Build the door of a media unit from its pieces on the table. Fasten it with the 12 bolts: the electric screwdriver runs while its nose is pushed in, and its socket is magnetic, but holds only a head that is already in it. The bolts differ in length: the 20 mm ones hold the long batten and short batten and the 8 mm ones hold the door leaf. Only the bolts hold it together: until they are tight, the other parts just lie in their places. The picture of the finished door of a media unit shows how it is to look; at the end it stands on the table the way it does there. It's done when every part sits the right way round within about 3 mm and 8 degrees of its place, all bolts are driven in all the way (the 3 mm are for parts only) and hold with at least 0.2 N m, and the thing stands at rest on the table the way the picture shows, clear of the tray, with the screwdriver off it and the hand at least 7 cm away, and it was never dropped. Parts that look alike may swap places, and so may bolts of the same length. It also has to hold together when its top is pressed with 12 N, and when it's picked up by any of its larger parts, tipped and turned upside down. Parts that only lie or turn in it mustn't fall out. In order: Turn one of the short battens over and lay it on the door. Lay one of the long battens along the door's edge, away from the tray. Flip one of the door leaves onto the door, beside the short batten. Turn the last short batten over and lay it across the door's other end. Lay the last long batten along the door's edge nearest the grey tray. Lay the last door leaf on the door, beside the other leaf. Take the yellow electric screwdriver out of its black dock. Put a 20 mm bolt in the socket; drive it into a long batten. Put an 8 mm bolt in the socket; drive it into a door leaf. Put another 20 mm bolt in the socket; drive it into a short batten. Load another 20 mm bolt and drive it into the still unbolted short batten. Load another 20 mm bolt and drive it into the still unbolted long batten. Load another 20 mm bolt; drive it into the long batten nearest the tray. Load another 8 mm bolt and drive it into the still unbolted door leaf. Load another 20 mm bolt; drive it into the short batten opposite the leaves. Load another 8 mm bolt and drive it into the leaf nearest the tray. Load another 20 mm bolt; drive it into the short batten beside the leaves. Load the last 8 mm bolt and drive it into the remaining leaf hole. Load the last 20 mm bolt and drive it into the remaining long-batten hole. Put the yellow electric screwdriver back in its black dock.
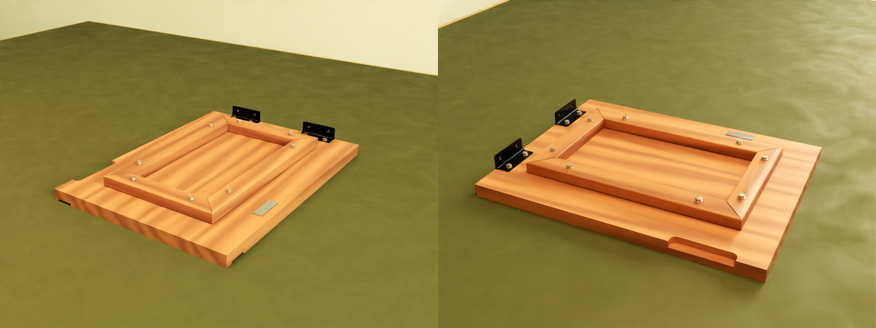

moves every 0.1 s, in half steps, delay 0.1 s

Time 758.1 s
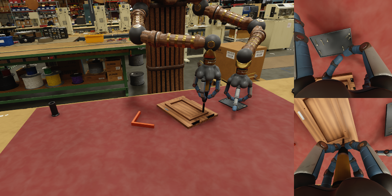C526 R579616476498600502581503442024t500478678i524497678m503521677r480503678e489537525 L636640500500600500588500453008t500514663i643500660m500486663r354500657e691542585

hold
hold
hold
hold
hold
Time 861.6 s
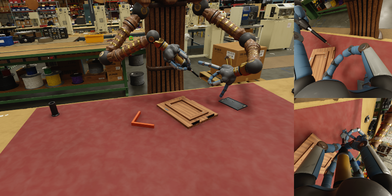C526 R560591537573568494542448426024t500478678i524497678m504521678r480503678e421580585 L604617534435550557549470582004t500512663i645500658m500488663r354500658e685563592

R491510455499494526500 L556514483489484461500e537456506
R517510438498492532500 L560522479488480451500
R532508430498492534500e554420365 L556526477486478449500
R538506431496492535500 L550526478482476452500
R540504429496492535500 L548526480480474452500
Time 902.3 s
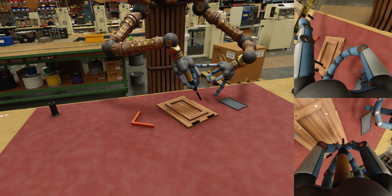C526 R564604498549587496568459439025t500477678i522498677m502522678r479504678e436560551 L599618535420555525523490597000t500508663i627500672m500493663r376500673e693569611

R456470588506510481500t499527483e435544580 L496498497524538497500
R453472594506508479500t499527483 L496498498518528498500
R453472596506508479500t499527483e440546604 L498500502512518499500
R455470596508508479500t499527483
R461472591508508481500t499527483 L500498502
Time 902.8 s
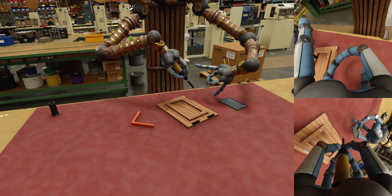C526 R553597519562578493554451432025t500477678i522498677m502522678r479504678e422570572 L599617535431549553546474585000t500508663i627500672m500493663r376500673e686564594

R477476577506506483500t499527483
R499480561507504487500t499527483
R527486541507504491500t499527483
R551490522503502494500t499527483e527516477
R567496506502500498500t499527483
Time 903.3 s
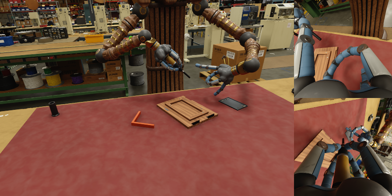C526 R550591537572569492542447426025t500477678i522498677m502522678r479504678e416580593 L598617535431549554547473584000t500508663i627500672m500493663r376500673e685564593

R570498498t499527483
R560498497t499527483
R544496499t499527483
R528494501t499527483 L498498504
R516494500t499527483
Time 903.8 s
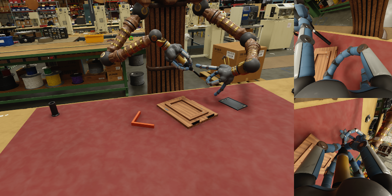C526 R567591537573568493542448425025t500477678i522498677m502522678r479504678e427583580 L599617535431549554547473584000t500508663i627500672m500493663r376500673e685564593

Rt499527483
R500498502t499527483
Rt499527483
Rt499527483
Rt499527483
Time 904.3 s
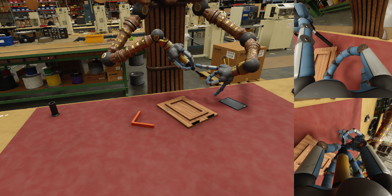C526 R569590537573568493541448426025t500477678i522498677m502522678r479504678e429583579 L599617535431549554547473584000t500508663i627500672m500493663r376500673e685564593

Rt499527483
Rt499527483
Rt499527483
Rt499527483
Rt499527483
Rt499527483
Rt499527483
Rt499527483
Rt499527483
Rt499527483
Rt499527483
Rt499527483
Rt499527483
Rt499527483
Rt499527483
Rt499527483
Rt499527483
Rt499527483
Rt499527483
Rt499527483
Rt499527483
Rt499527483
Rt499527483
Rt499527483
Rt499527483
Rt499527483
Rt499527483
Rt499527483
Rt499527483
Rt499527483 L494494503i507500495m500503498r499500500
Rt499527483 L488490503r498500499
Rt499527483i465503477 L482484502500502500500i508500495r497500498
Rt499527483 L480478502i507500495r497500498
Rt499527483 L478478503i506500495r497500498
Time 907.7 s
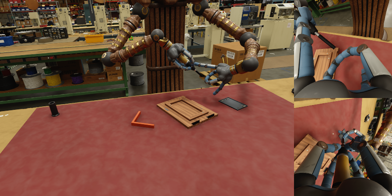C526 R569590537573568493541447426025t500477678i522498678m502522678r479504678e429583579 L596615535432549554548473584000t500507662i632500669m500493663r374500672e685564592

Rt499527483 L480482504502500500500r497500498
Rt499527483 L484486504i500499500
Rt499527483 L490492503i496500503r498500499
Rt499527483 Lt500499499r498500499
Rt499527483 L496498502i498500501
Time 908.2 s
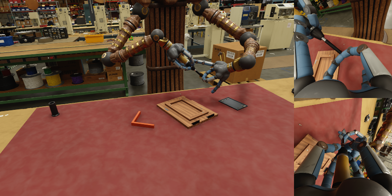C526 R569590537573568493541447426025t500477678i522498678m502522678r479504678e429583579 L592612535432549555547472584000t500507662i633500668m500493663r370500670e684563591

Rt499527483
Rt499527483 L496500500i500500499
Rt499527483 Li499500500
Rt499527483 L498498502
Rt499527483 L498496502500504500500r499500500
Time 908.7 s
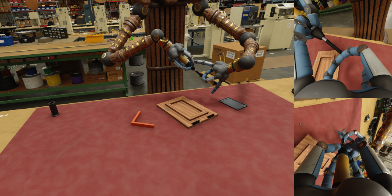C526 R569590537573568493541448426025t500477678i522498678m502522678r479504678e429583579 L591612535432548555548472583000t500507662i631500668m500493663r369500669e683563590

Rt499527483 L496496502504508500500
Rt499527483 L496496500508512499500e475484463
Rt499527483 L496498500510516499500r500500499
Rt499527483 L496498502504506500500r499500499
Rt499527483 L498498504492488499500i501500500r500500499
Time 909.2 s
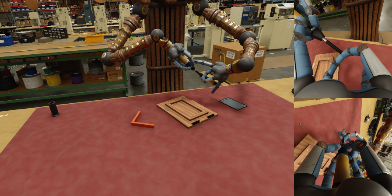C526 R569590537573568493541448426025t500477678i522498678m502522678r479504678e429583579 L591611535438545564555468577000t500507662i631500669m500493662r369500669e679561584

Rt499527483 L503496508484476500500
Rt499527483 L503496508480472502500
R502498502t499527483 L500496504488482501500
Rt499527483 L498498502498498500500
Rt499527483 L496500498506510499500e486488469
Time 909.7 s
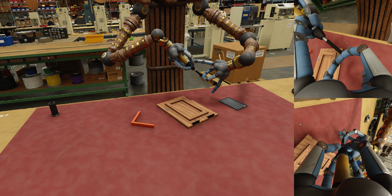C526 R569590537573568493542448426025t500477678i522498678m502522678r479504678e429583579 L591611535428551547542477588000t500507662i632500668m500493662r369500668e687564596

Rt499527483 L496500498510514499500
Rt499527483 L496500502508510499500
Rt499527483 L498498504
Rt499527483
Rt499527483 L498496504500502500500
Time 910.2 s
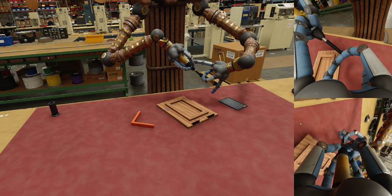C526 R569590537573568493542448426025t500477678i522498678m502522678r479504678e429583579 L591611535432549554547473584000t500507662i632500668m500493662r369500668e684563590

Rt499527483 L498498502
Rt499527483
Rt499527483
Rt499527483
Rt499527483 Lr499500500
Rt499527483 L500500504i501500499m500502499r498500499
Rt499527483 L502502504i502500499r498500499
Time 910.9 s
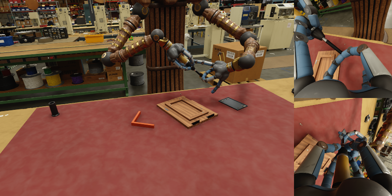C526 R569590537573568493542448426025t500477678i522498678m502522678r479504678e429583579 L591611535432549555548473584000t500507662i632500668m500493662r368500668e684562590

Rt499527483 L506504501i502500498r498500499
Rt499527483m497464475 L510508501i502500498r498500499
Rt499527483 L516512500m500502499
Rt499527483 L522518499i502500499r499500499
Rt499527483 L522520499
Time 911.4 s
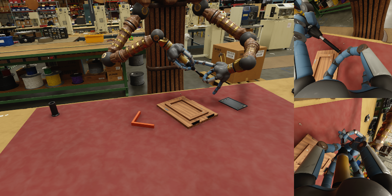C526 R569590537573568493541448426025t500477678i522498678m502522678r479504678e429583579 L593613535432549555548473583000t500507662i634500666m500493663r365500666e684563591

Rt498527483 L518516500r499500499
Rt498527483 L512510501500500500500
Rt498527483
Rt498527483 L500500504i501500499
Rt498527483
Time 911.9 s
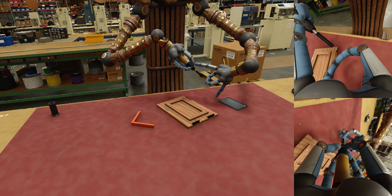C526 R569590537573568493541447426025t500477678i522498678m502522678r479504678e429583579 L598617534432549555548473583000t500507662i636500666m500493663r364500666e684564592

Rt498527483 L500498502
Rt498527483 Lt500499500
Rt498527483
Rt498527483
Rt498527483
Rt498527483 Lt500498498i499500501m500503497
Rt498527483 Lt500497498i495500503m500504497r504500503
Rt498527483 Li492500505r507500505
Rt498527483 Li492500505m500504497r508500505
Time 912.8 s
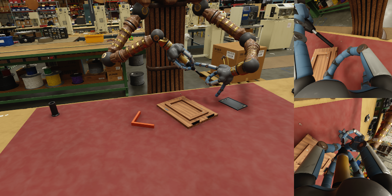C526 R569590537573568493541447426025t500477678i522498678m502522678r479504678e429583579 L598617535432549555548473583000t500507662i634500667m500493662r366500667e684564592

Rt498527483 Li494500504r507500504
Rt498527483 Li495500503r505500503
Rt498527483 Li496500502r503500502
Rt498527483r540495470 Li497500502r503500501
Rt498527483 Lr502500501
Rt498527483
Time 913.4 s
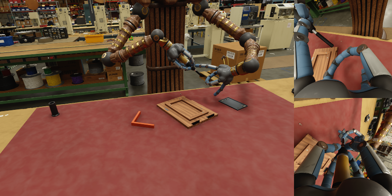C526 R569590537573568493541447426025t500477678i522498678m502522678r479504678e429583579 L598617535432549555548473583000t500507662i625500673m500493662r376500673e684564592

Rt498527483
Rt498527483
Rt498527483
Rt498527483
Rt498527483
Rt498527483
Rt498527483
Rt498527483
Rt498527483
Rt498527483
Rt498527483
Rt498527483
Rt498527484i466502477m497464476
Rt498527484
Rt498527483
Rt498527483
Rt498527483
Rt498527483
Rt498527483
Rt498527483
Rt498527483i466503477
Rt498527483
Rt498527483
Rt498527483
Rt498527483
Rt498527483
R496496502t498527483 L500498502
R486496504t498527483 L504496502e499492494
R474498503t498527483 L512496501
R458498505t498527483 L520494502
R448498502500498502500t498527483 L526492501
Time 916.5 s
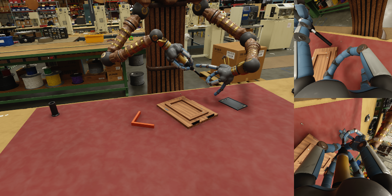C526 R567590537573568493541447426025t500477679i522497678m502522678r479504678e427583581 L599617534432549555548473583000t500507662i624500673m500493662r376500673e685563592

R447496492499498510500t498527483m496465476 L528490499
R455496475498496518500t498527483r540494470 L526492499
R470496453498492531500t498527483e495424410 L520494500
R486496435497490539500t498527483 L514496500
R504494429497490543500t498527483
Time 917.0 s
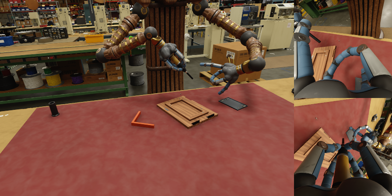C526 R554591532564577494550452428025t500477679i522498678m502522678r479504678e421573577 L606615534432549555548473584000t500507662i624500673m500493662r376500673e687562593

R511494428497490543500t498527483e560394362
R515494424498488547500t498527483
R516494415496486551500t498527483
R516494417498486549500t498527483
R513494426499488542500t498527483e603412421
